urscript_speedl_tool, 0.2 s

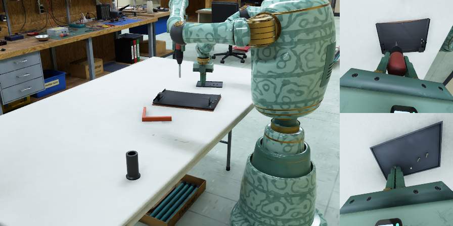R 178 633 1954, 0 100 0, 97 0 -25, 2. L 39 379 1727, 1 100 0, 81 -1 -59, 36. Base. Camera 648, -1 38 92, 100 2 0

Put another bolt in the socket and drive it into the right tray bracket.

speedl(in_tool([0.000, -0.007, -0.055, -0.02, 0.01, 0.00]), a=5) # right
rq_move(243) # right
speedl(in_tool([0.000, 0.000, 0.000, 0.00, 0.00, 0.00]), a=5) # left
rq_move(194) # left
set_base([0.000, 0.000, 0.00])
